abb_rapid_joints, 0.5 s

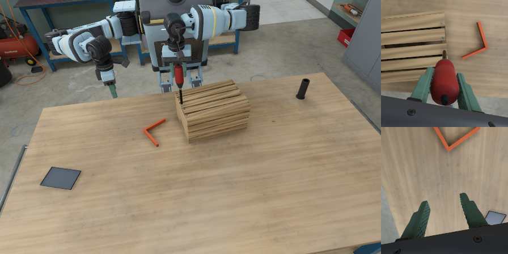R joints 119 66 -81 117 97 -101 -48, 430 -328 267, 0 0 -100, 99 16 0, 52. L joints 133 7 -88 87 108 -95 73, 450 -37 328, 1 0 -100, -15 -99 0, 37. Torso joints 423. Base. Camera 1331 -89 931, -68 7 -73, 14 99 -4
T_ROB_R: MoveAbsJ [119.3,66.3,-80.8,116.9,97.4,-100.8,-47.9], vmax, fine, tool0;
T_ROB_R: g_MoveTo 51.7;
T_ROB_L: MoveAbsJ [133.2,6.7,-88.1,87.4,107.6,-94.7,72.6], vmax, fine, tool0;
T_ROB_L: g_MoveTo 37.1;
Set_torso [422.7];
Set_base [0.0,0.0,0.0];

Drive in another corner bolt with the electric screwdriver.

T_ROB_R: MoveAbsJ [119.3,66.4,-80.8,117.0,97.4,-100.8,-47.8], vmax, fine, tool0;
T_ROB_L: MoveAbsJ [133.6,3.8,-86.9,71.8,106.4,-99.5,60.8], vmax, fine, tool0;
T_ROB_L: g_MoveTo 27.1;
Set_base [0.0,0.2,0.0];
